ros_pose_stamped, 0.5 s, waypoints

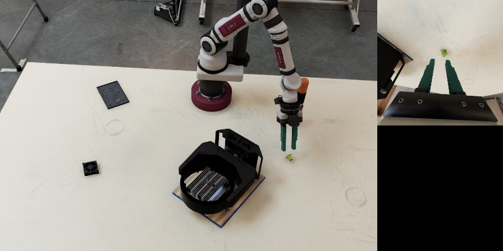R 299 294 62, 41 9 -91, -31 95 -4, 28. Camera 1338 30 1267, -68 -6 -73, -9 100 0
pose: {position: {x: 0.2994, y: 0.2941, z: 0.0623}, orientation: {x: -0.156, y: 0.964, z: 0.014, w: 0.215}}
gripper: {position: 0.0275}

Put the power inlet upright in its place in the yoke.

pose: {position: {x: 0.2809, y: 0.2985, z: 0.0423}, orientation: {x: -0.231, y: 0.926, z: 0.021, w: 0.298}}
